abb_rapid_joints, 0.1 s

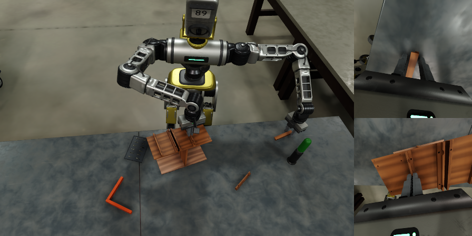R joints 105 16 -102 93 -76 82 51, 429 -17 970, 1 -1 -100, 40 -92 1, 3. L joints 85 101 -118 94 -92 58 110, 252 562 773, 0 0 -100, 90 44 0, 32. Torso joints 388. Base. Camera 1067 -77 1880, -62 0 -78, -4 100 3
T_ROB_R: MoveAbsJ [105.5,16.0,-102.1,93.1,-75.9,81.9,51.0], vmax, fine, tool0;
T_ROB_R: g_MoveTo 2.9;
T_ROB_L: MoveAbsJ [85.3,100.6,-117.6,94.4,-91.6,57.7,110.3], vmax, fine, tool0;
T_ROB_L: g_MoveTo 31.5;
Set_torso [387.9];
Set_base [0.0,0.0,0.0];

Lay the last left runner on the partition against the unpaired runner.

T_ROB_R: MoveAbsJ [105.3,15.9,-102.2,92.9,-75.8,81.9,50.8], vmax, fine, tool0;
T_ROB_R: g_MoveTo 0.2;
T_ROB_L: g_MoveTo 0.4;
Set_base [-0.1,0.0,0.0];
